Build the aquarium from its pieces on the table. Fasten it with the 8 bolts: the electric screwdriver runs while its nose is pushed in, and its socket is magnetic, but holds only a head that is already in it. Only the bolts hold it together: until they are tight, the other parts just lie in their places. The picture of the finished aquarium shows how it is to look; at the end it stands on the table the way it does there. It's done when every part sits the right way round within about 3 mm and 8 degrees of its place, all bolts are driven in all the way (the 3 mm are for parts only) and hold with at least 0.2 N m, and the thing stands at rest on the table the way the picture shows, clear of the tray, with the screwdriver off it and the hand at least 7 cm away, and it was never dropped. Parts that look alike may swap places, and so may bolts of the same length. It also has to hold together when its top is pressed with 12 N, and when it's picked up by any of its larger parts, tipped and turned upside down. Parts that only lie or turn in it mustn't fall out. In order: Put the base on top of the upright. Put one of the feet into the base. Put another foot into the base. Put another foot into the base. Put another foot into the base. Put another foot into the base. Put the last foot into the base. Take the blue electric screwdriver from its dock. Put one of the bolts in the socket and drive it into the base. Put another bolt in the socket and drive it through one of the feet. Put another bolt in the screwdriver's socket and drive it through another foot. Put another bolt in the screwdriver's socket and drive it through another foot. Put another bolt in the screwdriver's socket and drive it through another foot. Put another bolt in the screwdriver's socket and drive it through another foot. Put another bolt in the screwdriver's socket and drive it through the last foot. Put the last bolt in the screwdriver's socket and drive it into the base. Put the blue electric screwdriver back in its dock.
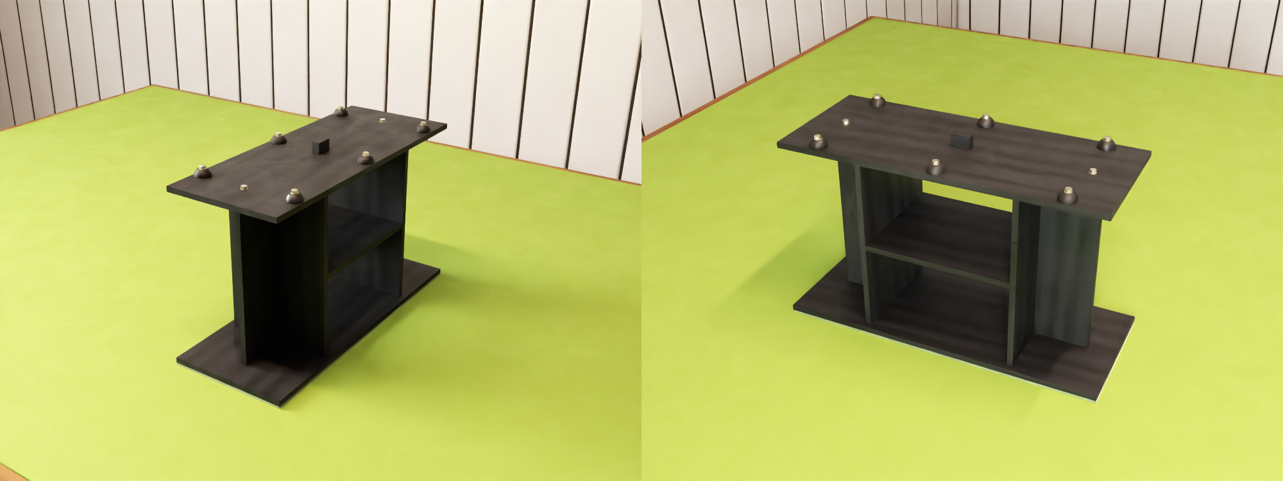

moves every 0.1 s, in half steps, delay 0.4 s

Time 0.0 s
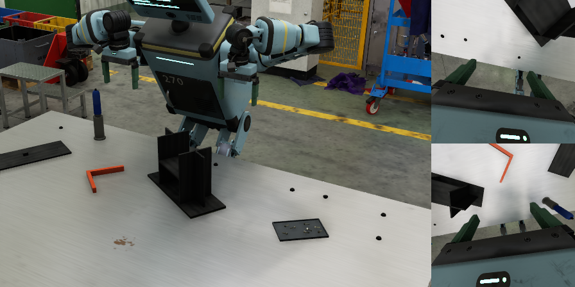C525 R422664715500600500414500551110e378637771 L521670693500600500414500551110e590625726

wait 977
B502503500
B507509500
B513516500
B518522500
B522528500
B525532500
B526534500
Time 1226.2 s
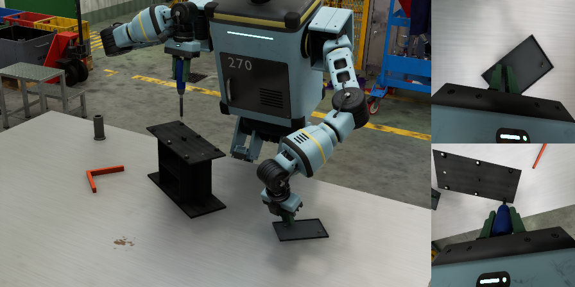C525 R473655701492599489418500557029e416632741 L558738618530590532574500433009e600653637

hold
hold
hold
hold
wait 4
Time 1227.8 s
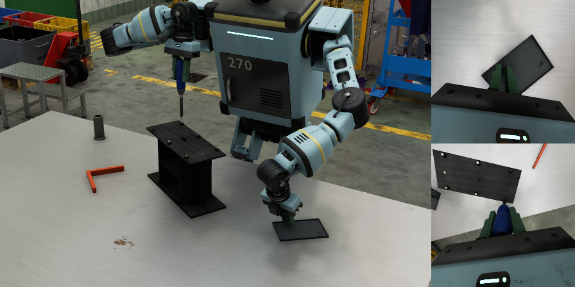C525 R473655701492599489418500557029e416632741 L558738618530590532574500433009e600653637

hold
hold
hold
hold
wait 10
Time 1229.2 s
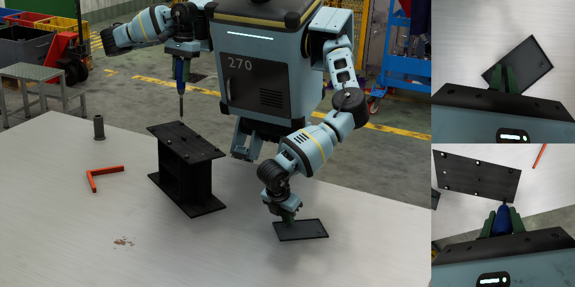C525 R473655701492599489418500557029e416632741 L558738618530590532574500433009e600653637

hold
hold
hold
hold
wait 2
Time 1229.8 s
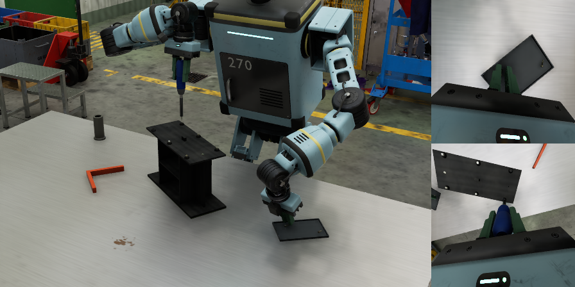C525 R473655701492599489418500557029e416632741 L558738618530590532574500433009e600653637

hold
hold
hold
hold
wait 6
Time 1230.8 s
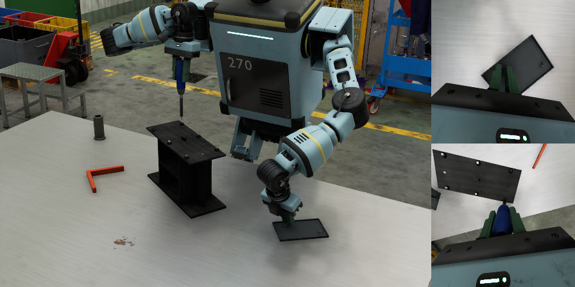C525 R473655701492599489418500557029e416632741 L558738618530590532574500433009e600653637

hold
hold
hold
hold
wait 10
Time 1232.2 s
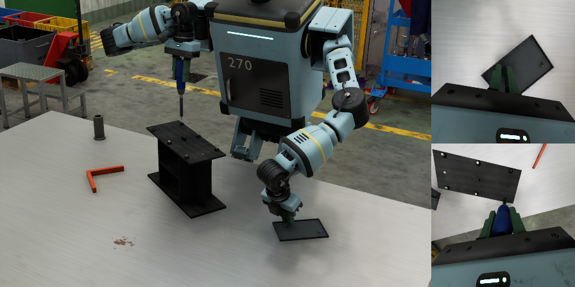C525 R473655701492599489418500557029e416632741 L558738618530590532574500433009e600653637

hold
hold
hold
hold
hold
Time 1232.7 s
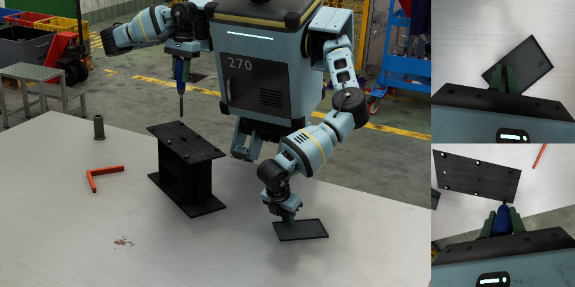C525 R473655701492599489418500557029e416632741 L558738618530590532574500433009e600653637

hold
hold
hold
hold
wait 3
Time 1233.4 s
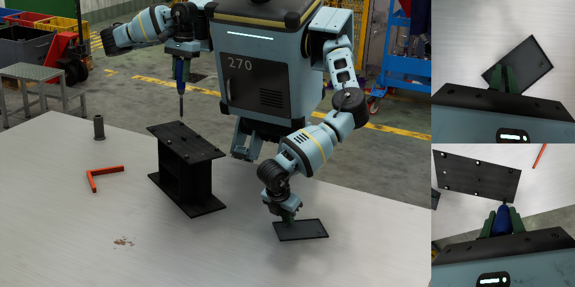C525 R473655701492599489418500557029e416632741 L558738618530590532574500433009e600653637

hold
hold
hold
hold
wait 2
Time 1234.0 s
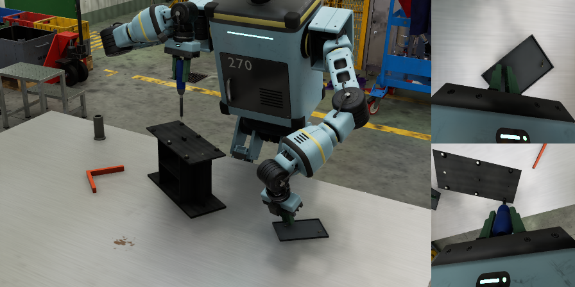C525 R473655701492599489418500557029e416632741 L558738618530590532574500433009e600653637

hold
hold
hold
hold
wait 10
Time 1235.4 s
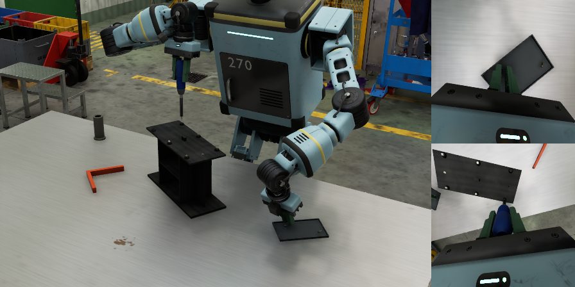C525 R473655701492599489418500557029e416632741 L558738618530590532574500433009e600653637

hold
hold
hold
hold
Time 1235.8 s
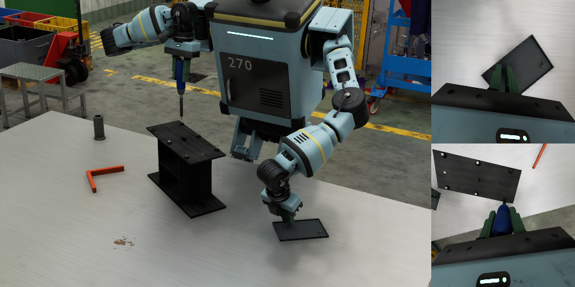C525 R473655701492599489418500557029e416632741 L558738618530590532574500433009e600653637

hold
hold
hold
hold
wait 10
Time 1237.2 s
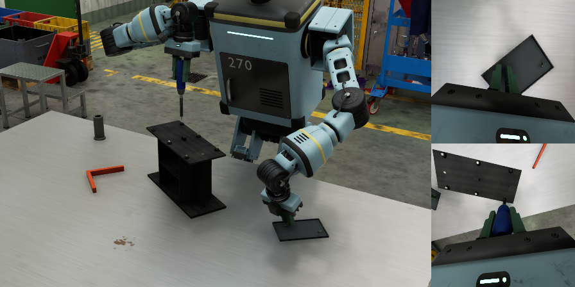C525 R473655701492599489418500557029e416632741 L558738618530590532574500433009e600653637

hold
hold
hold
hold
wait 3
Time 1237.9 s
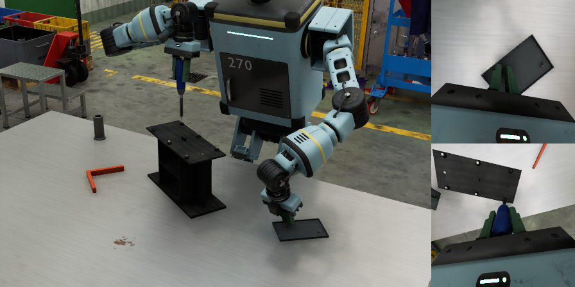C525 R473655701492599489418500557029e416632741 L558738618530590532574500433009e600653637

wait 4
R500500500
hold
R500502500
hold
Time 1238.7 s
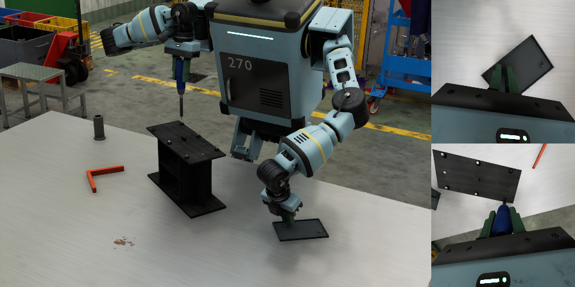C525 R473655701492599489418500557029e416632741 L558738618530590532574500433009e600653637

hold
R500500500
R500502500
hold
R500500500
R500500500
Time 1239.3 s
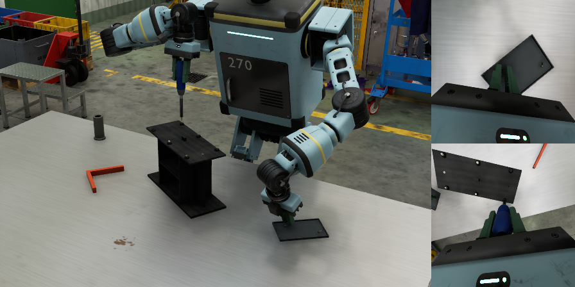C525 R473655701492599489418500557029e416633742 L558738618530590532574500433009e600653637

hold
R502500500
hold
R500500500
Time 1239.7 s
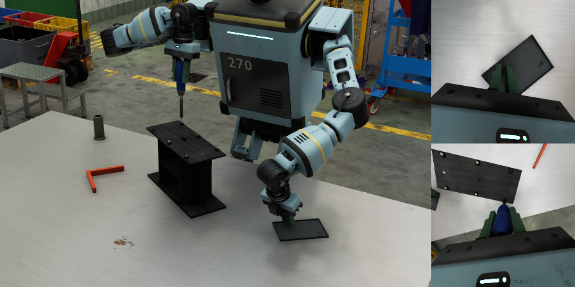C525 R473656701492599489418500557029e416633742 L558738618530590532574500433009e600653637

hold
R500502500
hold
hold
hold
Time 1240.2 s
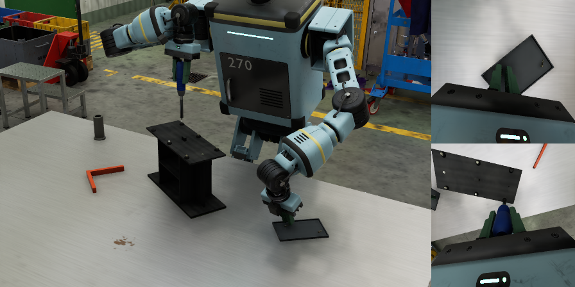C525 R473656701492599489418500557029e416633742 L558738618530590532574500433009e600653637

R500500500
hold
R500502500
hold
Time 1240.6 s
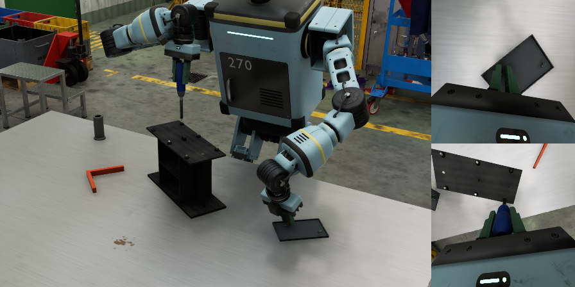C525 R473656701492599489418500557029e416634742 L558738618530590532574500433009e600653637

hold
hold
hold
hold
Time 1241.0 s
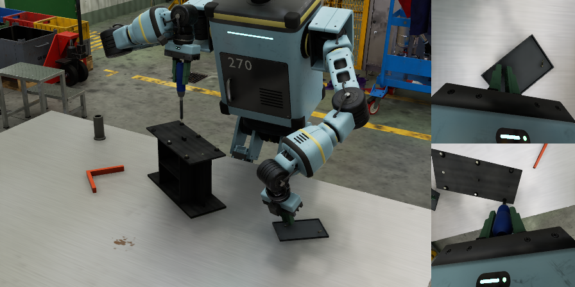C525 R473657701492599489418500557029e416634742 L558738618530590532574500433009e600653637

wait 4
R500500500
R500502500
hold
hold
R500500500
hold
hold
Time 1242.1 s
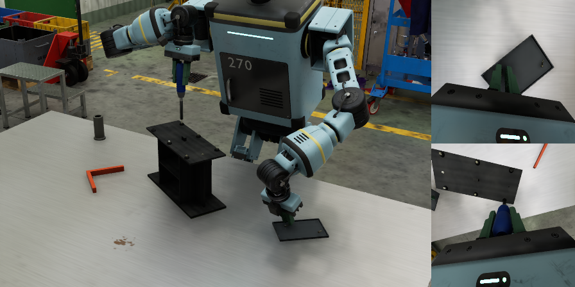C525 R473657701492599489418500557029e416634742 L558738618530590532574500433009e600653637

R500500500
hold
hold
hold
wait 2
